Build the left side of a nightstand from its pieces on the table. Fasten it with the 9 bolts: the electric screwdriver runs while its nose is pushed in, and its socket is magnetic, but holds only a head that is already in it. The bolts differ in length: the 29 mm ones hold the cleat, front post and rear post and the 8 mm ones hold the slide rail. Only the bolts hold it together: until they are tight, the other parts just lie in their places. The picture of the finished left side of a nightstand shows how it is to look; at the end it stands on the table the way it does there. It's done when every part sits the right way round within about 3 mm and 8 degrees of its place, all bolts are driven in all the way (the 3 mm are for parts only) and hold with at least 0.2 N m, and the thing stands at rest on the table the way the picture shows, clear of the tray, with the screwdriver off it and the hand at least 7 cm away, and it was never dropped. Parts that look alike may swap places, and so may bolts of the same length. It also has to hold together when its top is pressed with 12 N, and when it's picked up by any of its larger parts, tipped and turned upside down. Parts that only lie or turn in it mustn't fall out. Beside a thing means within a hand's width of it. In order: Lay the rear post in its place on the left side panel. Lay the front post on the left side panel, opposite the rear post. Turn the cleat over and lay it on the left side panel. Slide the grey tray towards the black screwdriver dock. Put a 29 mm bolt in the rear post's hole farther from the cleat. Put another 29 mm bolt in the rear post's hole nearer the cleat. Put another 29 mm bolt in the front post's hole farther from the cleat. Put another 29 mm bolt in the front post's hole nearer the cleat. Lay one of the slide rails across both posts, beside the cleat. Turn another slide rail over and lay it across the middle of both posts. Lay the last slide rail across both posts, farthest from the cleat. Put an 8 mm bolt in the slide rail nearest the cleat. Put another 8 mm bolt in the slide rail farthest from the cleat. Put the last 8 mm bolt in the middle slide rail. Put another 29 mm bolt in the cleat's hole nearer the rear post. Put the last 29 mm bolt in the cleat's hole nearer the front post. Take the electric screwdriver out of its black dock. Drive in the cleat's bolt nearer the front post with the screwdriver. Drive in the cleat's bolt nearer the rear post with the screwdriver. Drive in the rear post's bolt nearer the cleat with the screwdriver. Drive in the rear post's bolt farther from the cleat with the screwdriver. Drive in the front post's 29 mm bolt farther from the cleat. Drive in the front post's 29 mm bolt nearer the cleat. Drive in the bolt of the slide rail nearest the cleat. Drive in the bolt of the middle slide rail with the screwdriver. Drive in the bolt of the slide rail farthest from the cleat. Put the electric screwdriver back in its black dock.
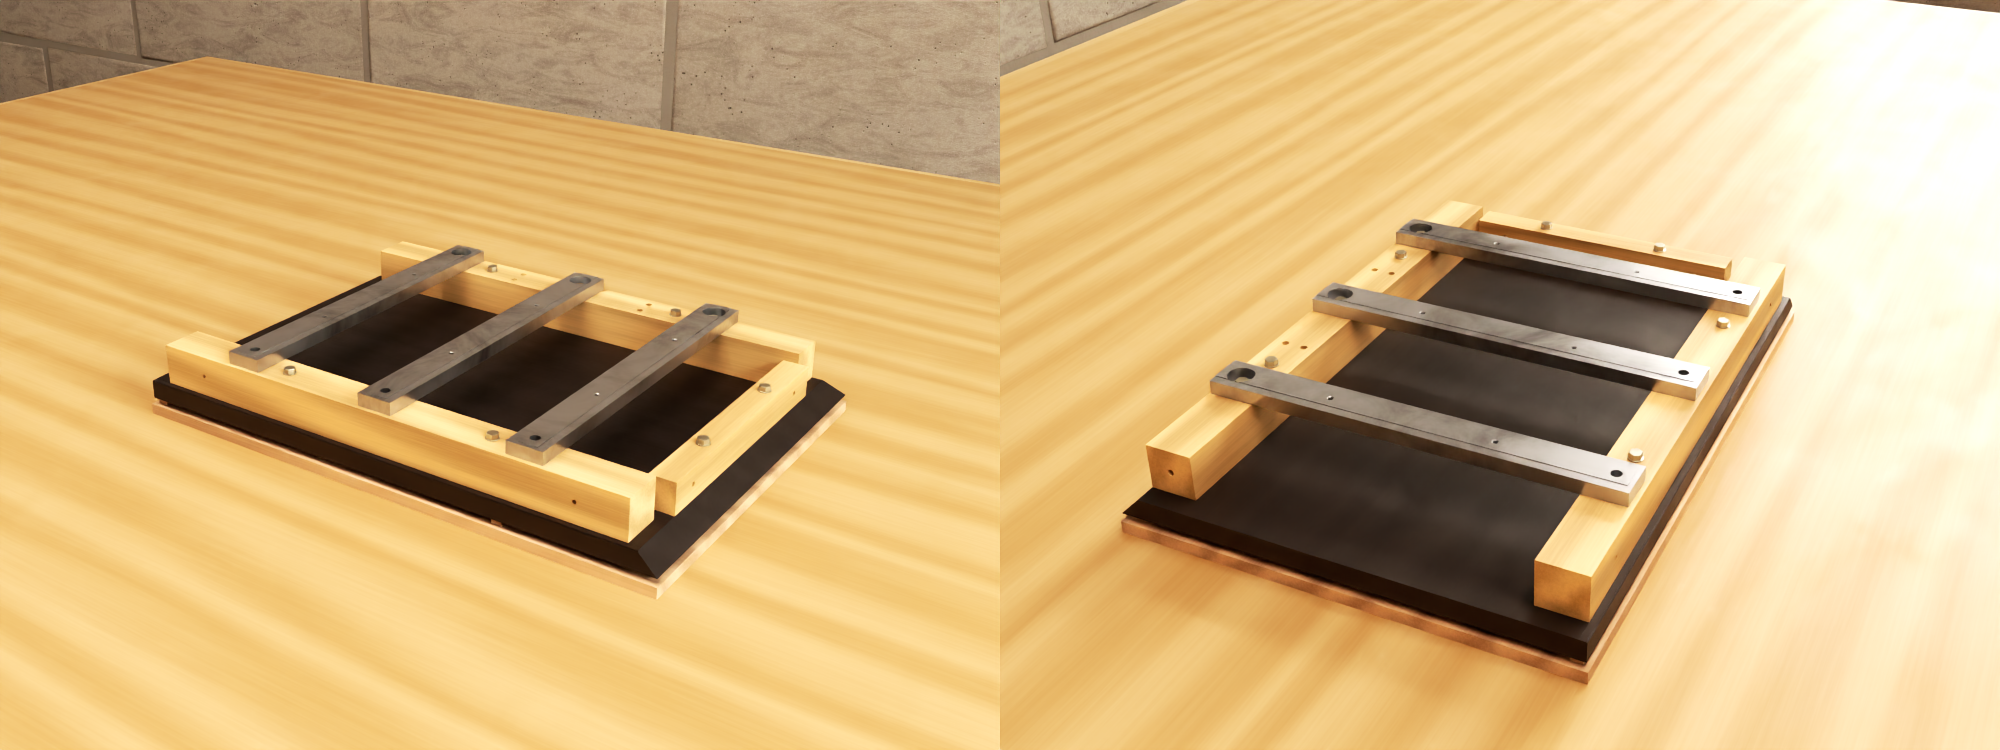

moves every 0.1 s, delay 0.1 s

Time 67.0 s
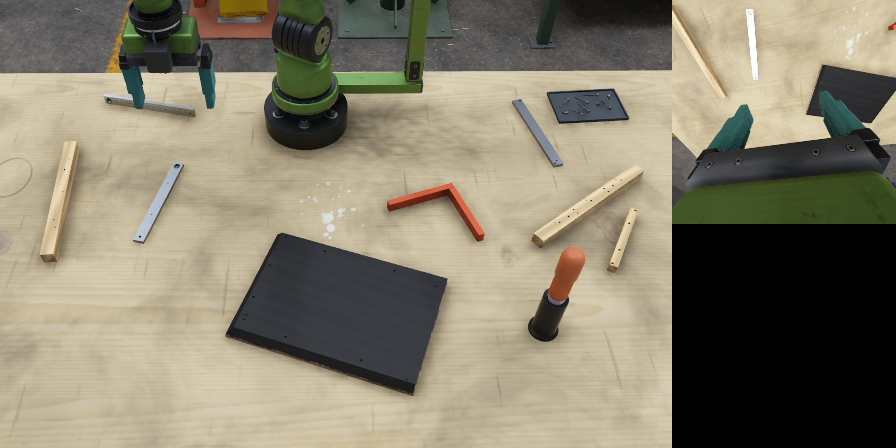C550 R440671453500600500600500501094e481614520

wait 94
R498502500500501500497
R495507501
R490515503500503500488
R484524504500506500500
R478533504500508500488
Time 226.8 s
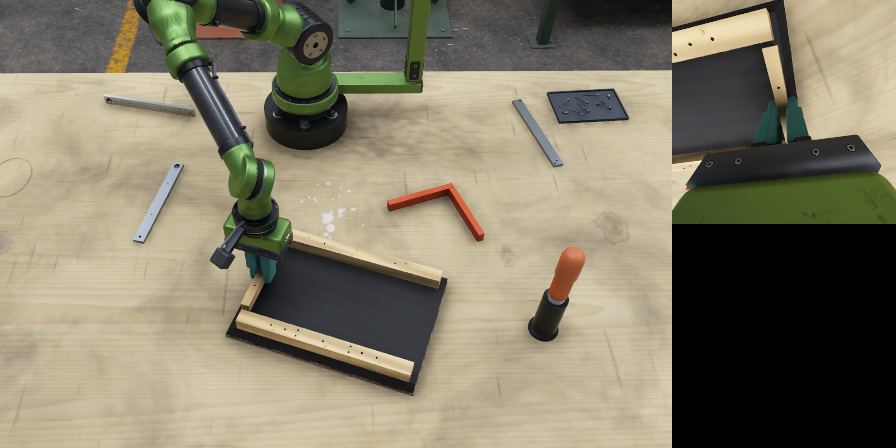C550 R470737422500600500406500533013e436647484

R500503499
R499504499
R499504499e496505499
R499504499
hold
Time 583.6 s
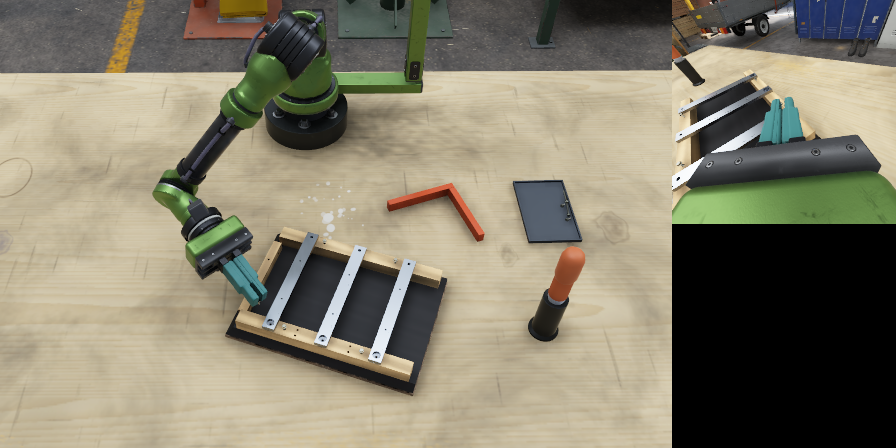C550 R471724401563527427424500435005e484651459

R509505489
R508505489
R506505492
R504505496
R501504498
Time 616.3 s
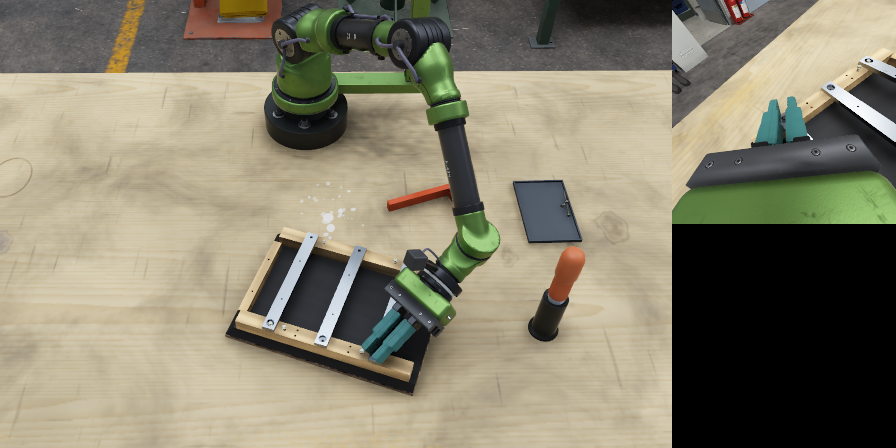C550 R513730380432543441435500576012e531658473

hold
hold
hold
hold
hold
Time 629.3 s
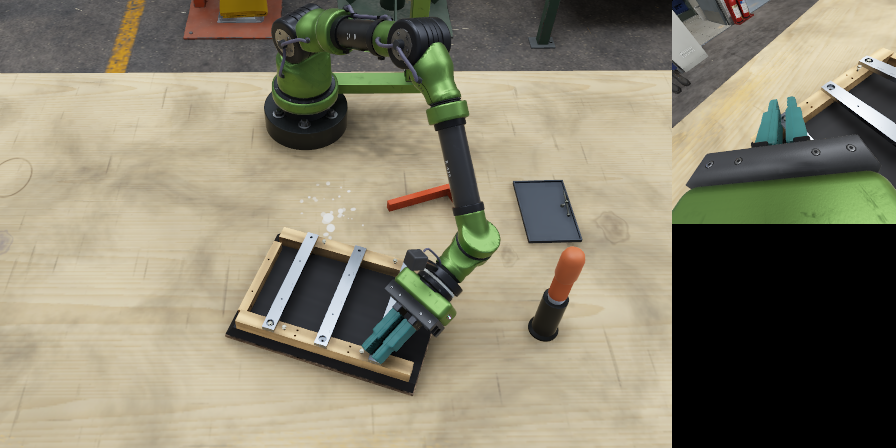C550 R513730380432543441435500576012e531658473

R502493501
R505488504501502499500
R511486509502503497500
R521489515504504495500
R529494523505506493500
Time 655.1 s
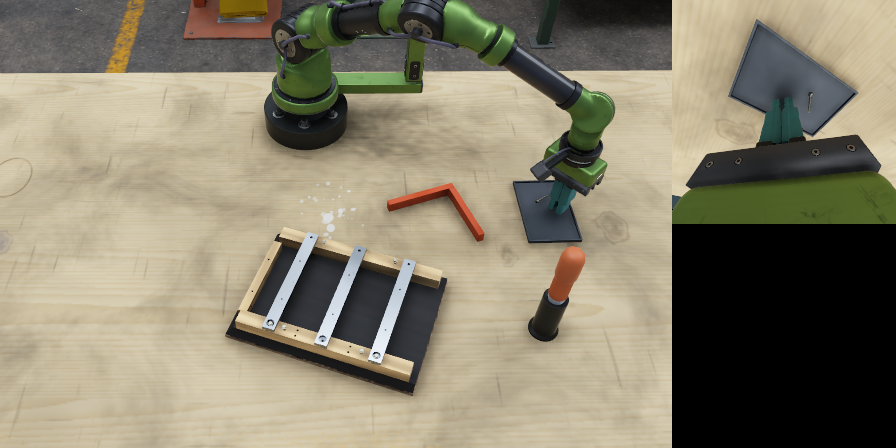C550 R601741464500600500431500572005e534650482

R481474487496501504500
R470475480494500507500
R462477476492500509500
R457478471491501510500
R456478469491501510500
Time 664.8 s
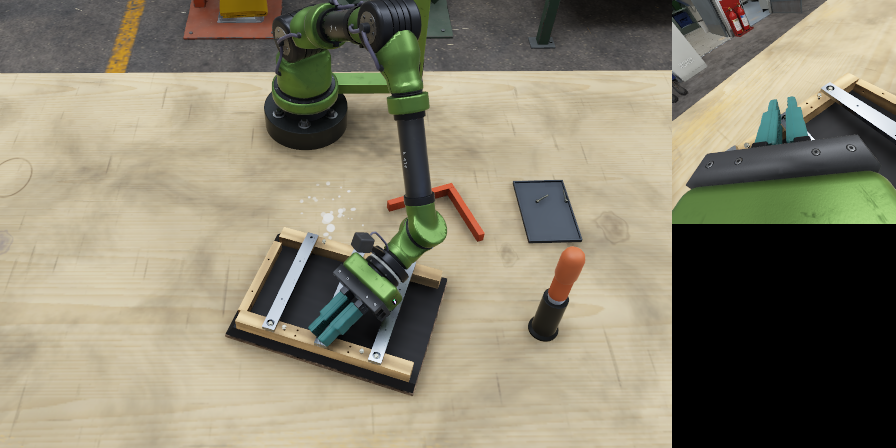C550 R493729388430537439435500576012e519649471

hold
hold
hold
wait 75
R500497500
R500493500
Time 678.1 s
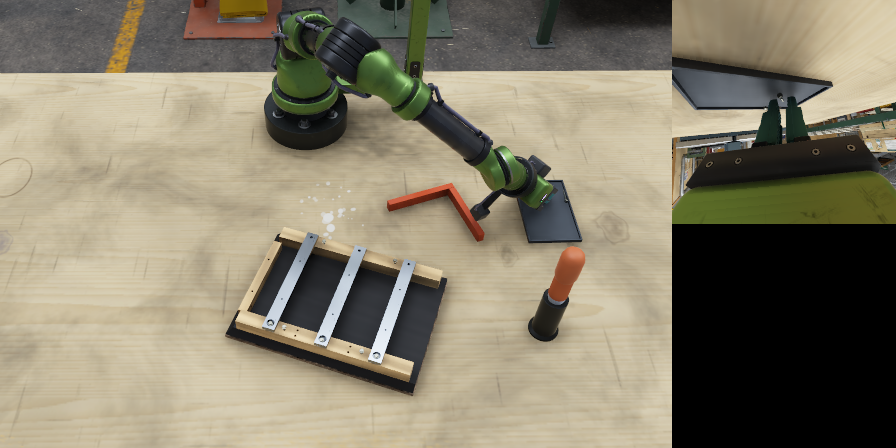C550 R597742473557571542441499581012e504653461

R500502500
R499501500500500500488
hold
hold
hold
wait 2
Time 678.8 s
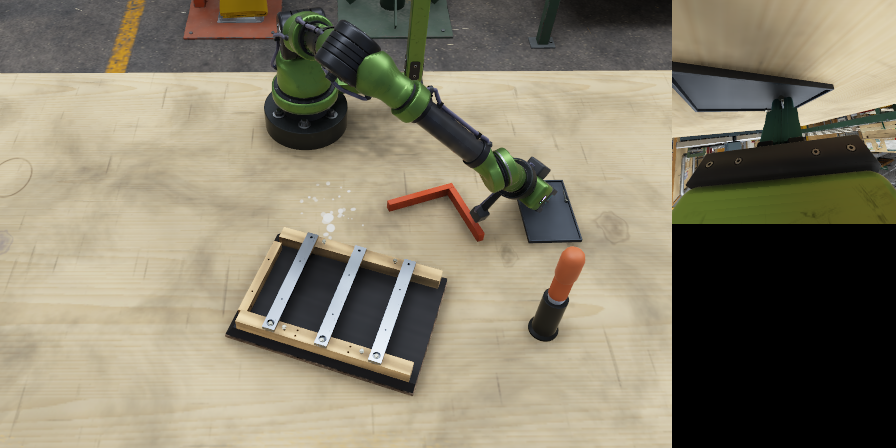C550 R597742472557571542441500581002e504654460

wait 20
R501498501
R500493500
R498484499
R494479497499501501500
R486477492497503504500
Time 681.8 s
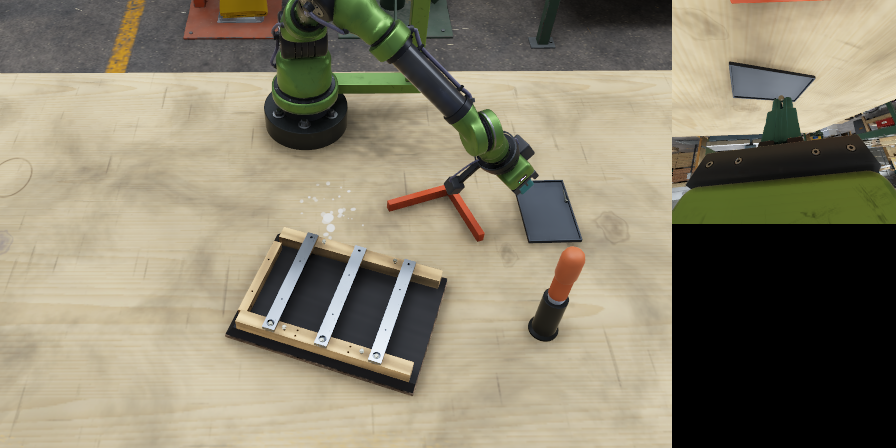C550 R578725461548584525453500589002e495631477

R451488475493510515500
R449491473494511517500
R448494473494512518500
R447496474494512519500
R447497475495513520500
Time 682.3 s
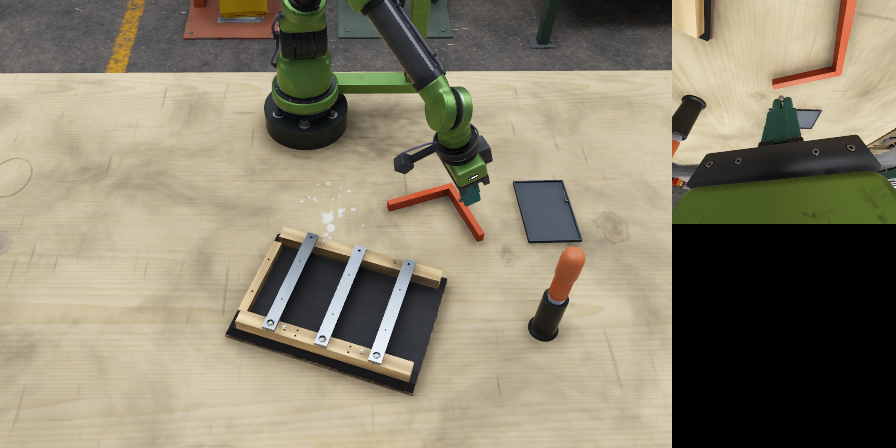C550 R551720447523597507473500596002e493622491

R447497475496513521500
R445498476497513521500
R443500477497513521500
R443502477498514522500
R443505478500514522500
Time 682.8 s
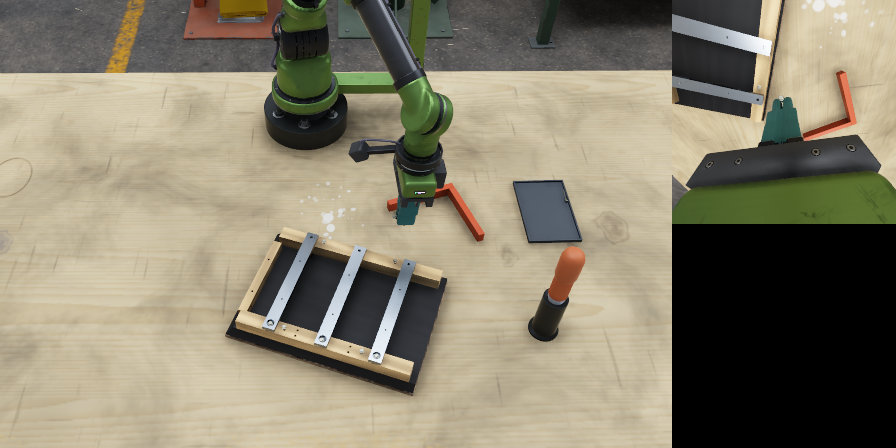C550 R522720435486599500498500600002e494622491

R443508480501513522500
R443510484502513522500
R443510491503513522500
R445509496503513521500
R451508498504512518500
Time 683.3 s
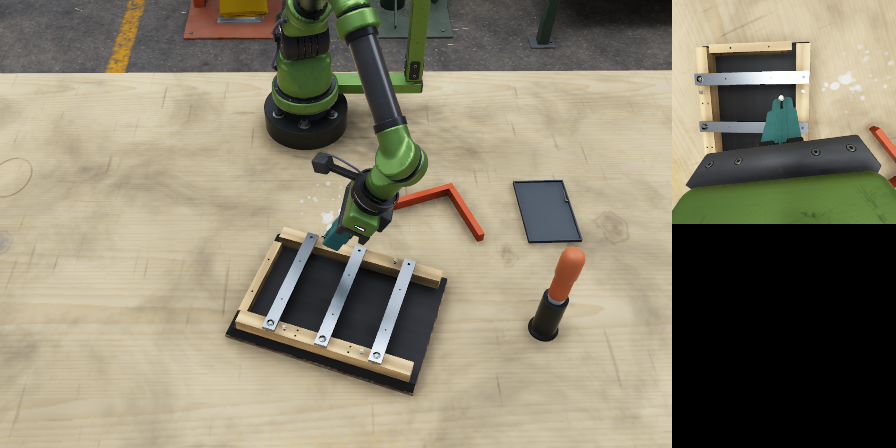C550 R495724428454588510520499598002e497628483

R460507498504510515500
R472505499503507511500
R483503499502504507500
hold
R498501500
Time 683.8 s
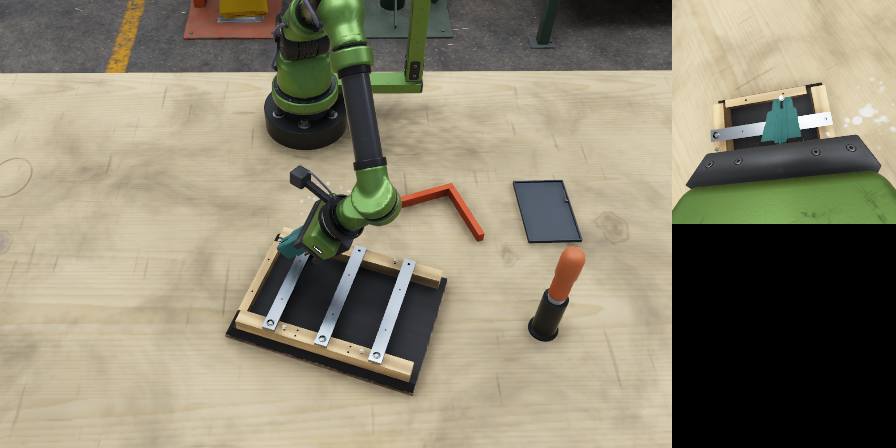C550 R478726427439576522534500594002e499635474

hold
R500500500
hold
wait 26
R499502500
R497504501
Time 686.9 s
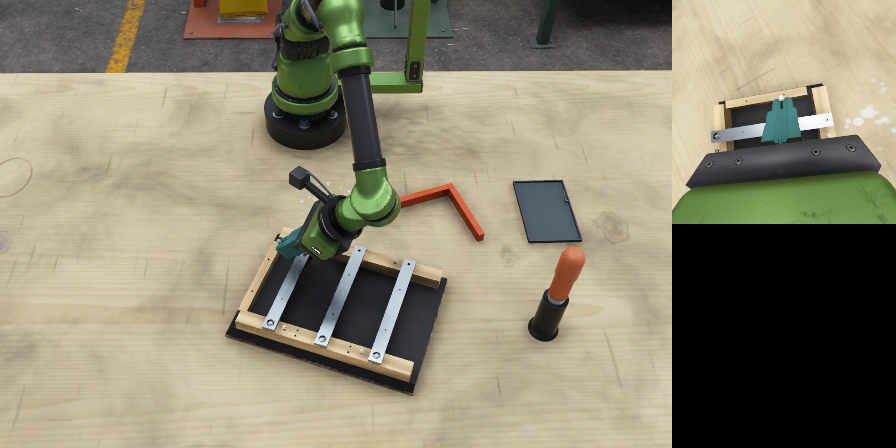C550 R478726427439576522533500594002e499635474

R493507503
R491510504
R490510505
R491509503
R494508501
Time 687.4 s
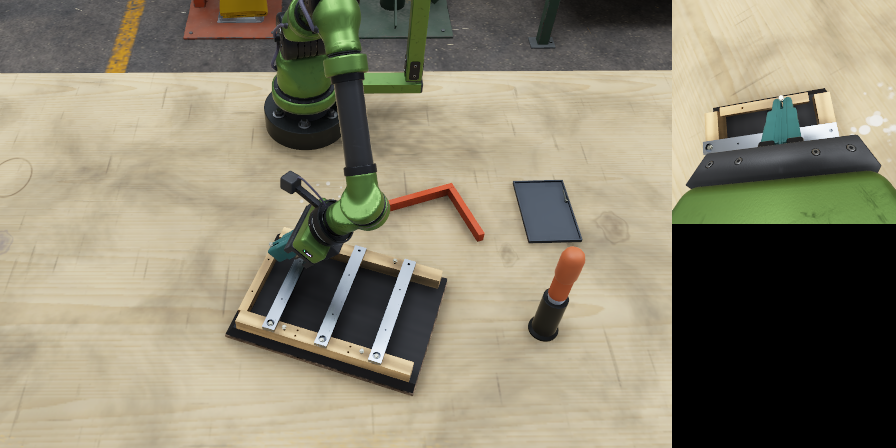C550 R474731429439576522534500594002e498635473

R497507500
R499505500
R499503500
R500502500
R500502500
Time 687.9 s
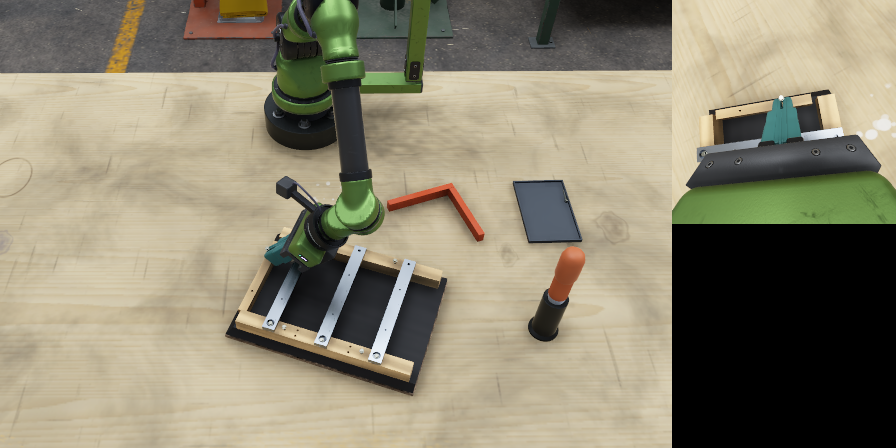C550 R473734429439576522534500594002e498636472

hold
hold
hold
hold
hold
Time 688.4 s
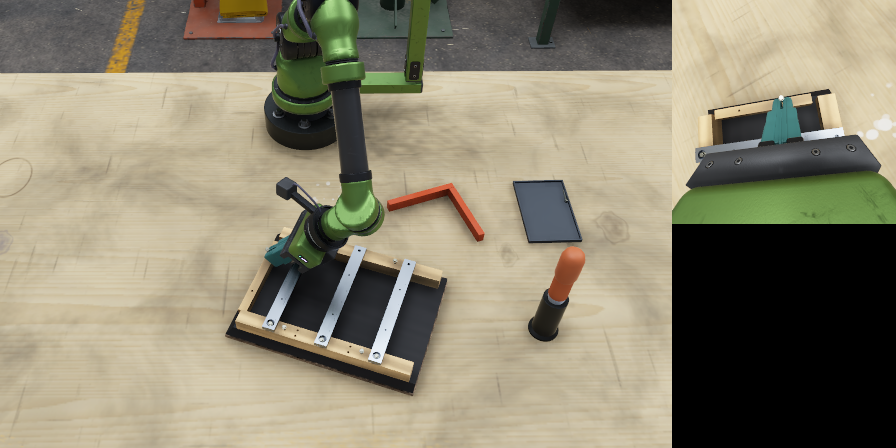C550 R473734429439576522534500594002e498637472

hold
hold
hold
hold
hold
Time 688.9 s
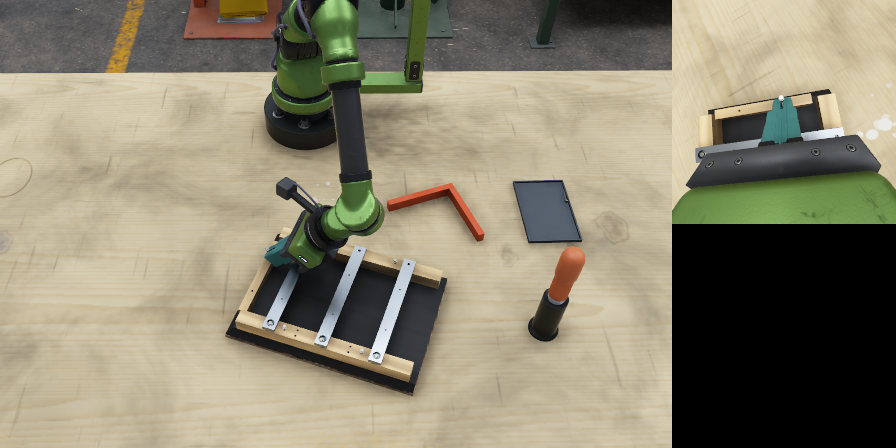C550 R473734429439576522534500594002e498637472

hold
hold
hold
hold
hold
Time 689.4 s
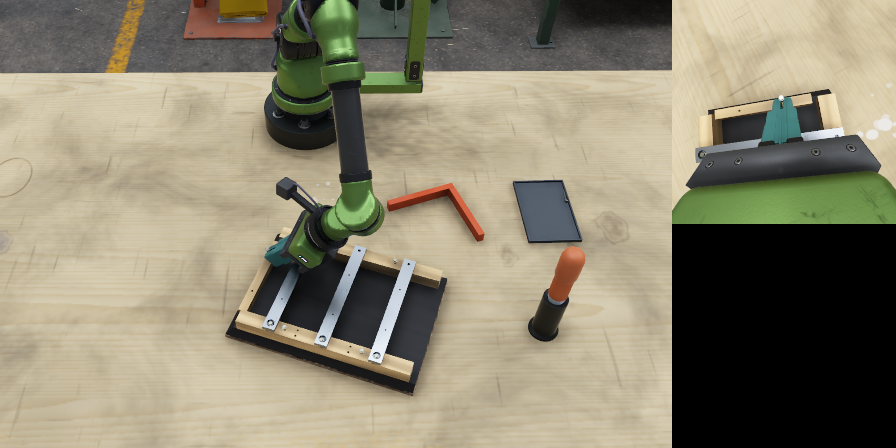C550 R473734429439576522534500594002e498637472

hold
hold
hold
hold
hold
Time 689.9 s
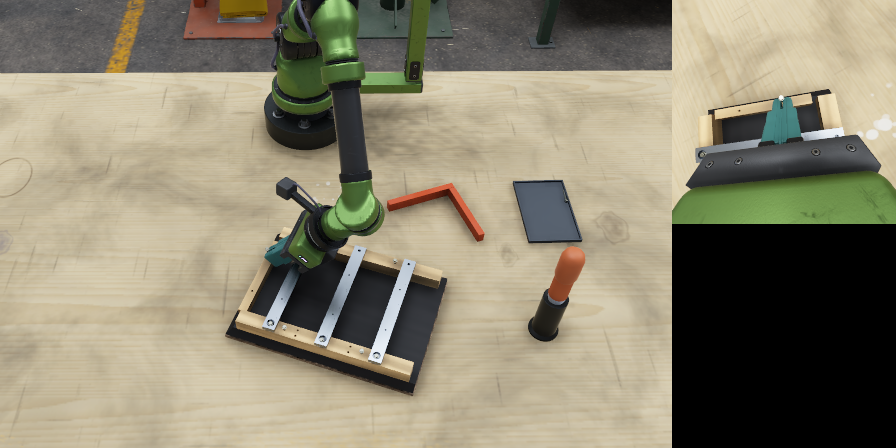C550 R473734429439576522534500594002e498637472

hold
hold
hold
hold
R500501500
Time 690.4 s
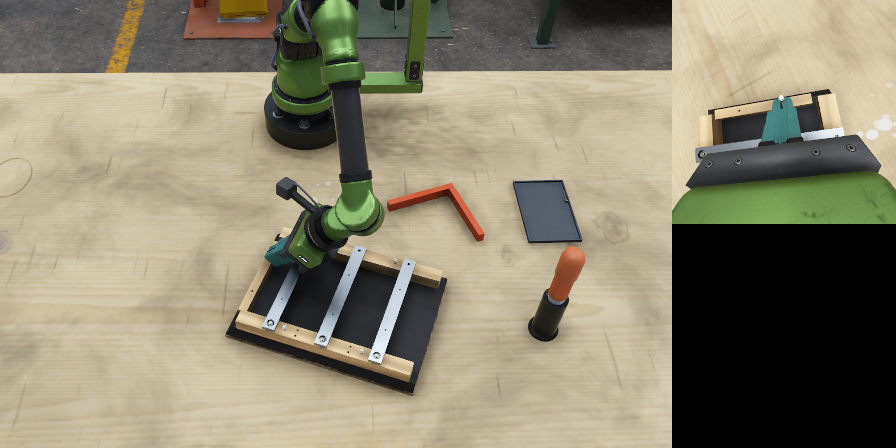C550 R473734429439576522534500594002e498637472

R500502500
R500502500
hold
hold
hold
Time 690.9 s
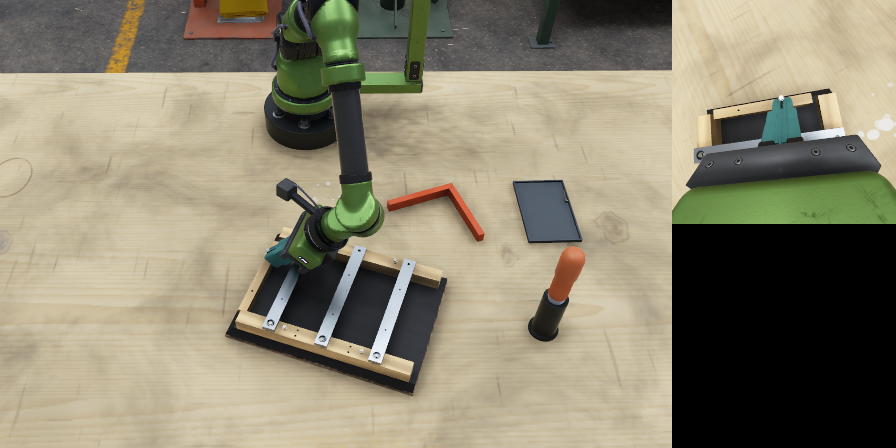C550 R473735429439576522534500594002e498637472

hold
hold
hold
hold
hold
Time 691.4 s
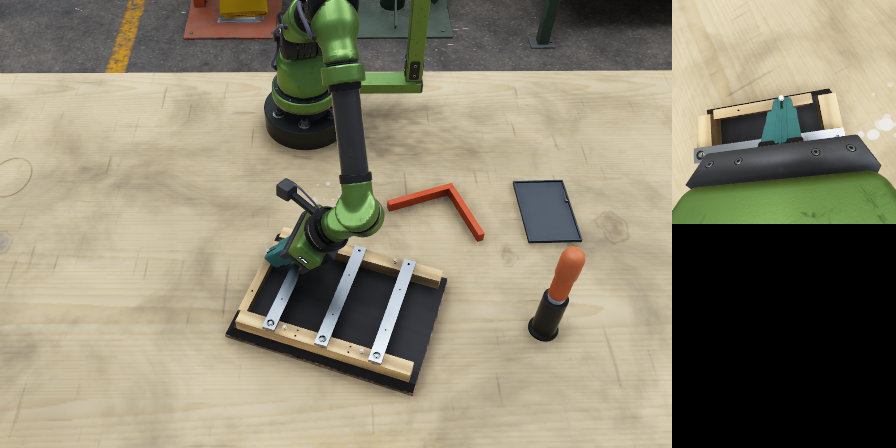C550 R473735429439576522534500594002e498637472

hold
hold
hold
hold
hold
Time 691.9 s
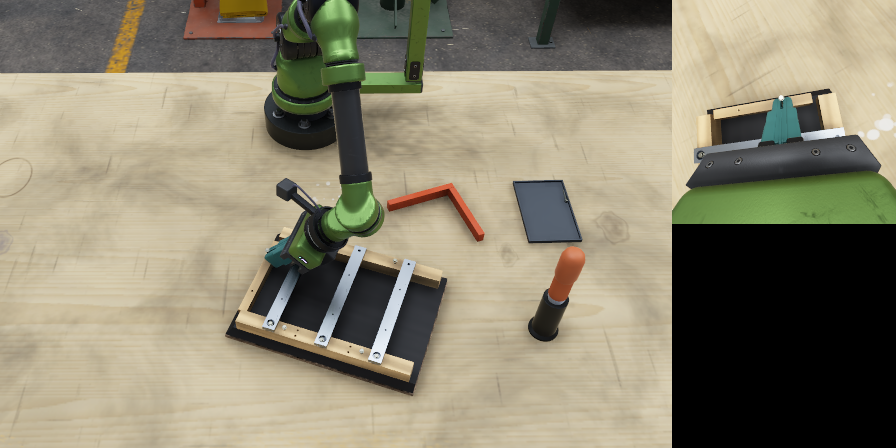C550 R473735429439576522534500594002e498637472

hold
hold
hold
hold
hold
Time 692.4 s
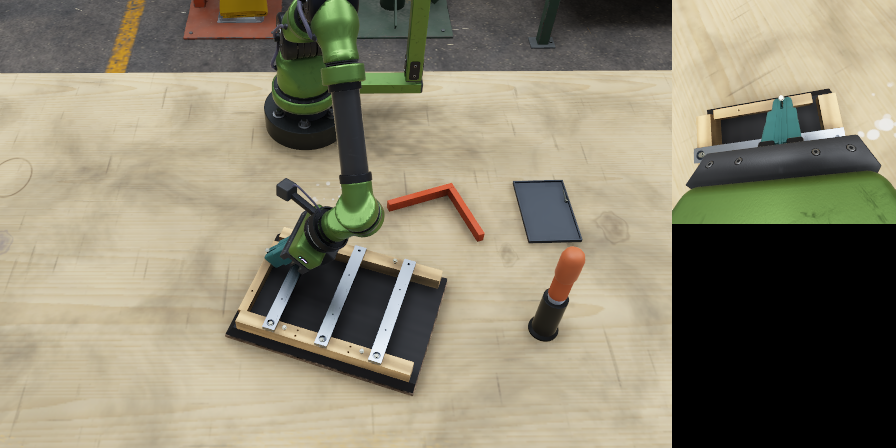C550 R473735429439576522534500594002e498637472

hold
hold
hold
hold
hold
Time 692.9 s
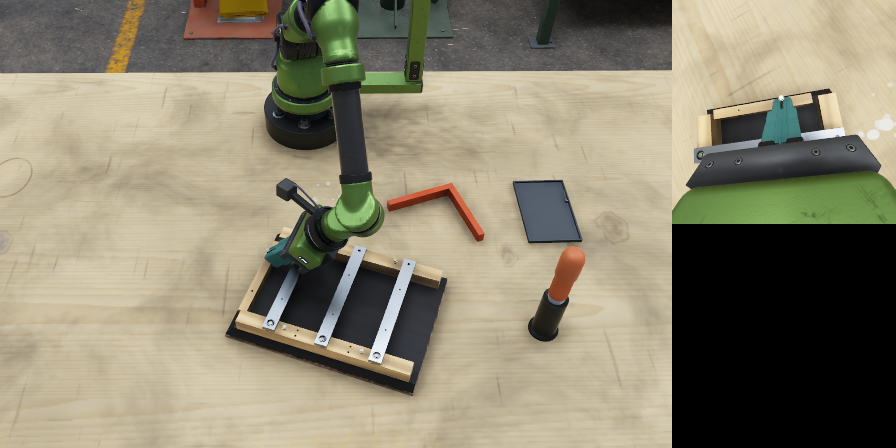C550 R473735429439576522534500594002e498637472

hold
hold
hold
hold
hold
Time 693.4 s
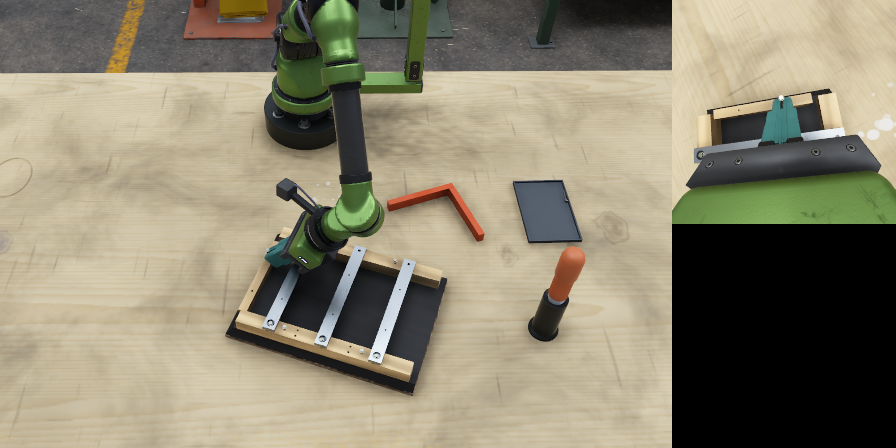C550 R473735429439576522534500594002e498637472

hold
R500500500500500500514
R500500500500500500510
hold
hold
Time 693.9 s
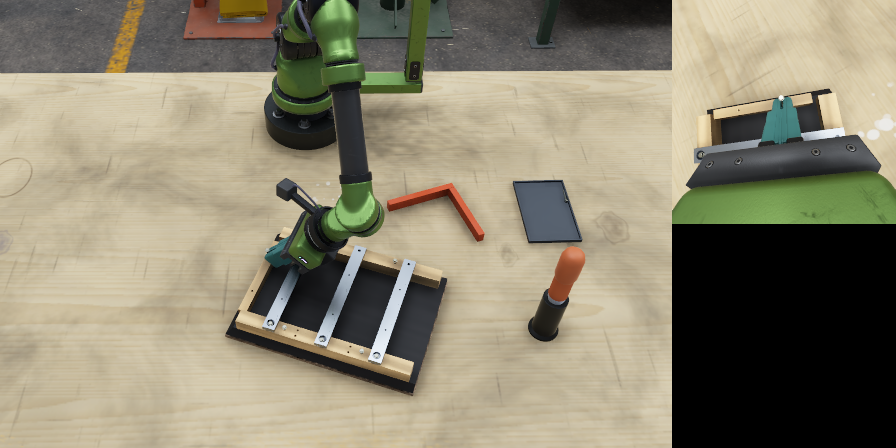C550 R473735429439576522534500594007e498637472

hold
hold
hold
hold
hold
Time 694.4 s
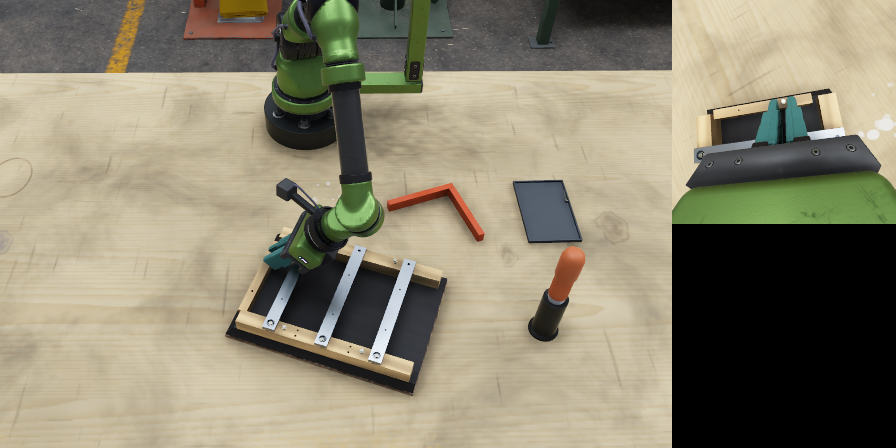C550 R473735429439576522534500594012e498637472

hold
hold
hold
hold
hold
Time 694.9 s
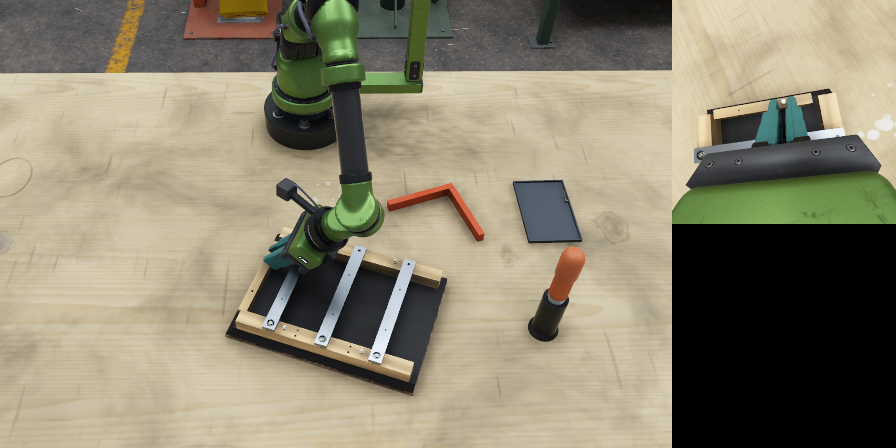C550 R473735429439576522534500594012e498637472

hold
hold
hold
hold
hold
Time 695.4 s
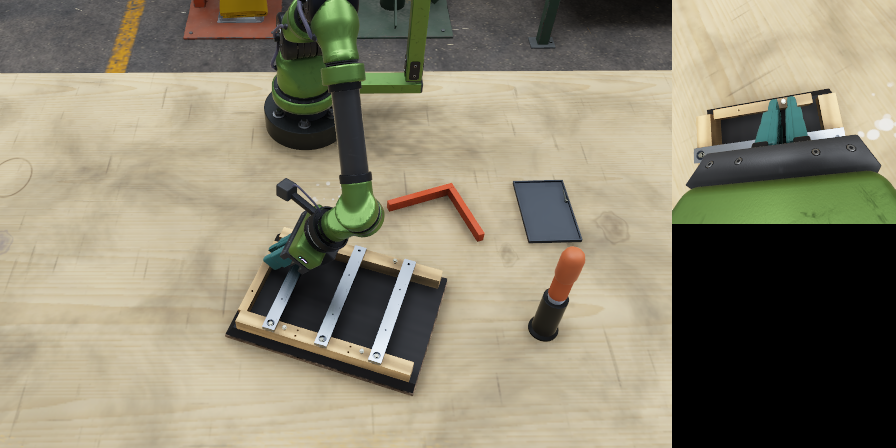C550 R473735429439576522534500594012e498637472

hold
hold
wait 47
R500499500
R500496500
R500490500
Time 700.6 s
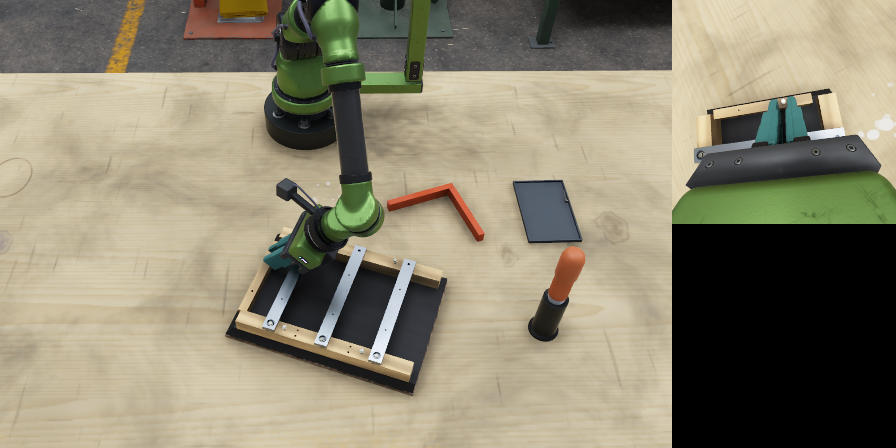C550 R473734429439576522534500594012e498637472

R501482500
R504477500
R511476500499499498500
R522478499499498496500
R535482500498498495500
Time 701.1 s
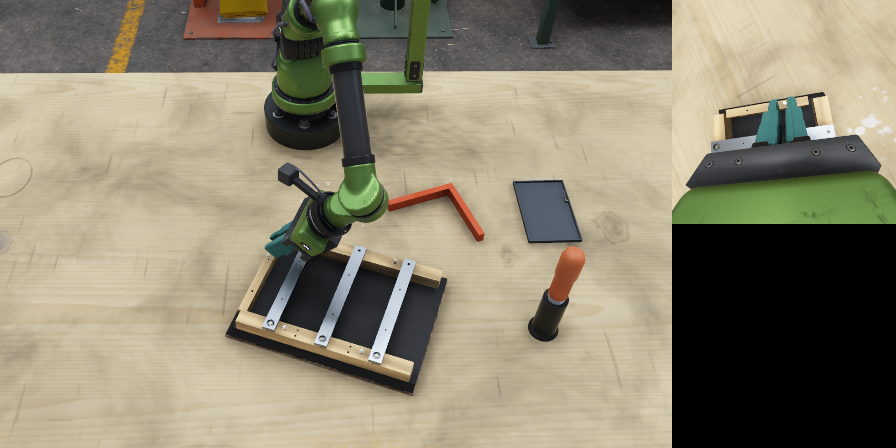C550 R475725429440577521533500594012e497632476

R543486500498498494500
R548488500498497493500
R549490502498497492500
R552493507498497491500
R552495512497497491503
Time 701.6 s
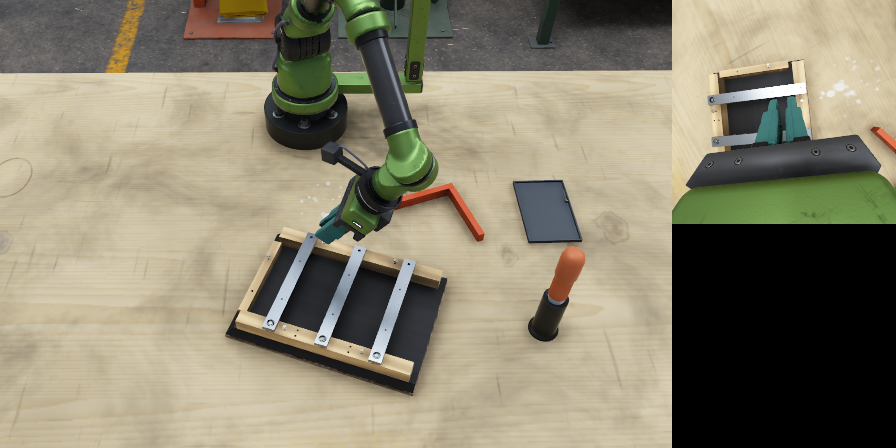C550 R500717430449585515528500596012e502629483

R550497515498497491500
R549498517498497492500
R550499518498497492495
R551500518498497491500
R552501517498497491500
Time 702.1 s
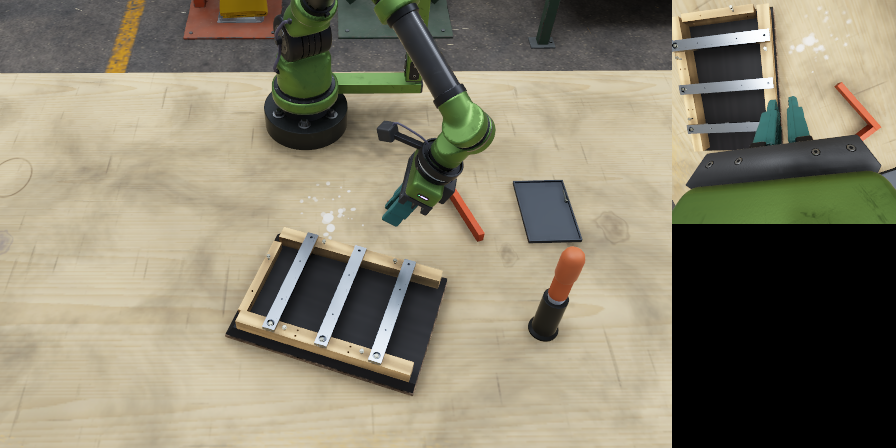C550 R525716438461592509523500597015e505627487

R554502516498497492504
R553503514499497493500
R552504511499497493500
R552504509499497492500
R552506510499497492500
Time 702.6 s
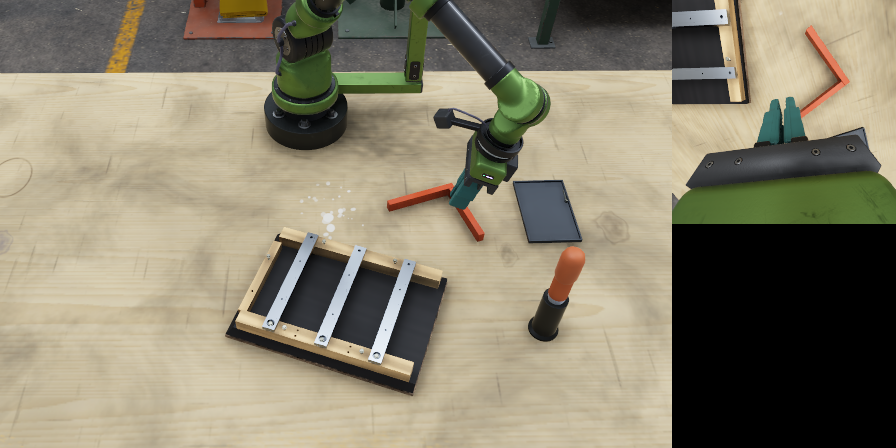C550 R553717446474596505517500598008e513630488

R552508512499498493500
R551511516499498494500
R548513519499498494500
R545515520499498494500
R544516520499498494500
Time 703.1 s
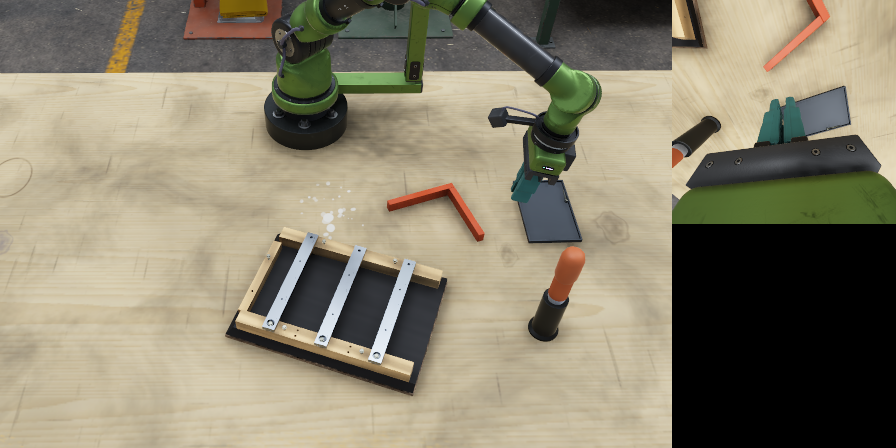C550 R582722454486599502513500599008e527639487

R545517520499498493500
R547518520499498494500
R546517520499498494500
R540513518500498495500
R531509513500498496500
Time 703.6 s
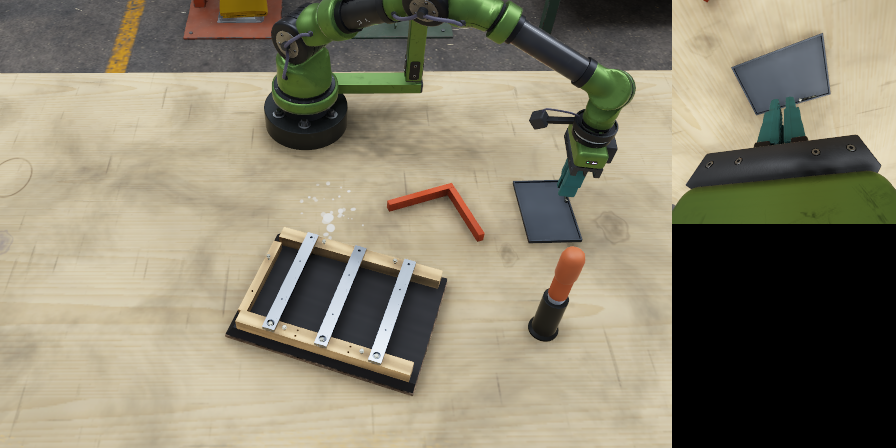C550 R606731465496600500509500600008e540650489

R521507508499499497500
R511505504
R504502501500500499500
R501500499
hold
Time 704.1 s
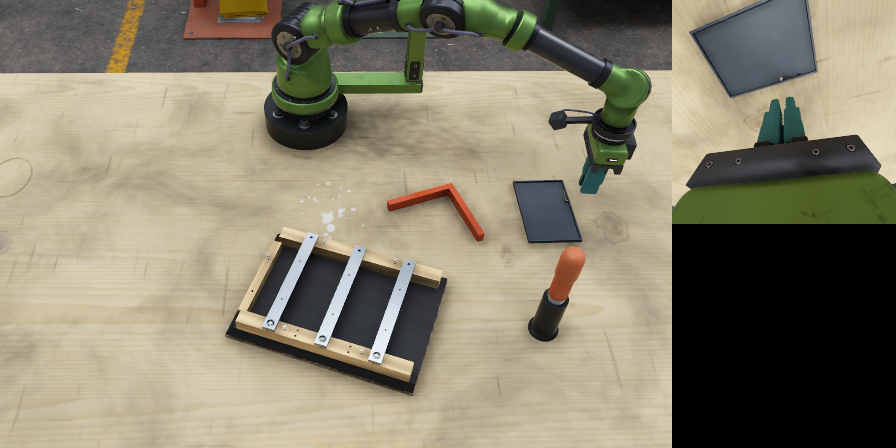C550 R614734469500600500508500600008e543654490

hold
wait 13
R499501500
R497503500
R495506501500499500500
R492512502500498500500
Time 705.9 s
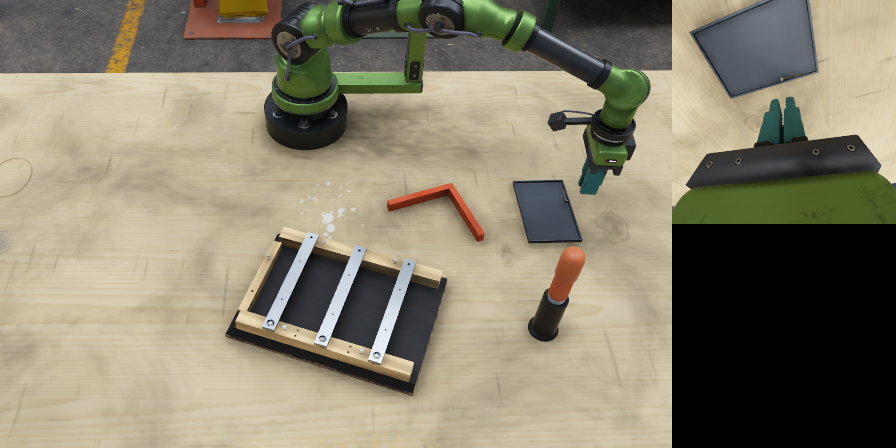C550 R614734468500600500508500600008e543654490

R490516503500498500500
R490515503500498500500
R492512502
R496508500
R499505499
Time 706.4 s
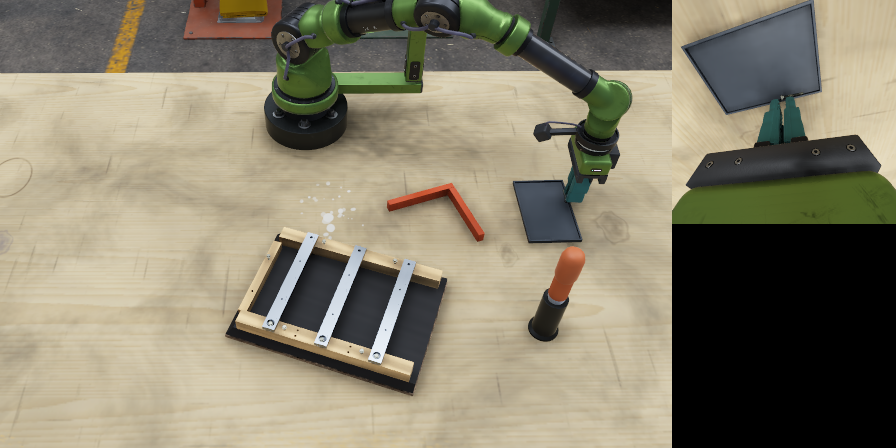C550 R609742470500600500504500600008e541652489

R499504499
R499503499
hold
hold
R500500500500500500497
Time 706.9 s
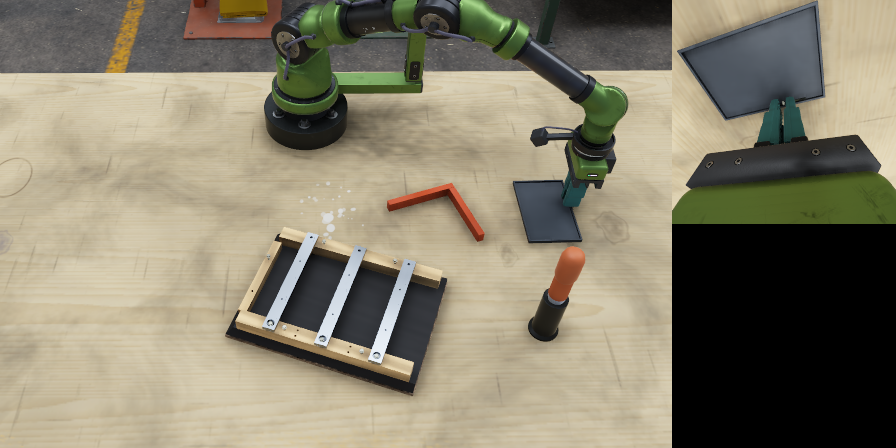C550 R608743469500600500505500600008e541653488

hold
hold
hold
R500500500500500500497
hold
hold
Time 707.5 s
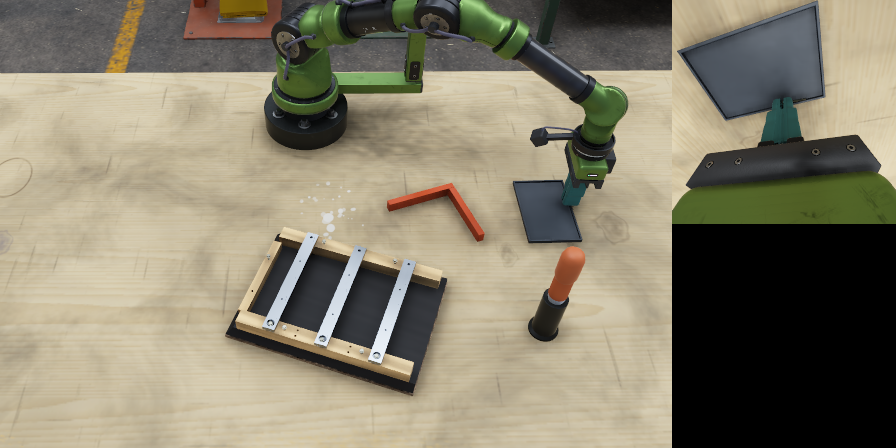C550 R608743469500600500505500600003e541653488

R500500500500500500505
hold
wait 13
R500499500
R500497500
R499495500500503500500
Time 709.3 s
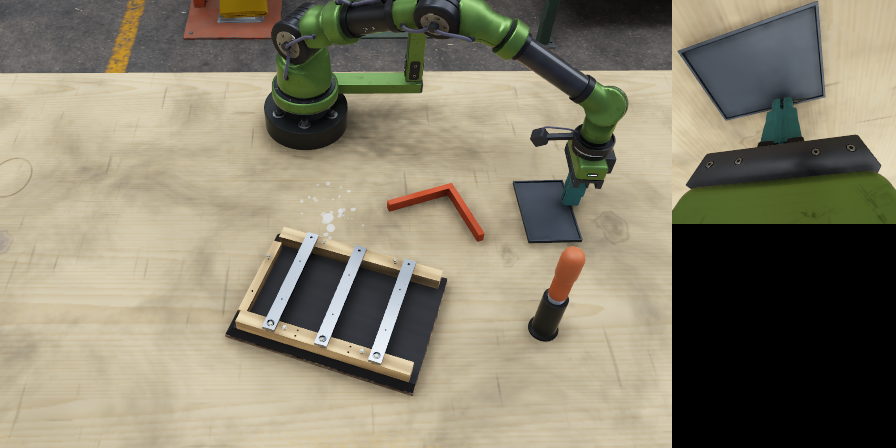C550 R608743469500600500505500600003e541653488

R497494500500509500500
R493495500500517500500
R490497499500527500500e493491500
R488499498500533500500
R487501498500535500500
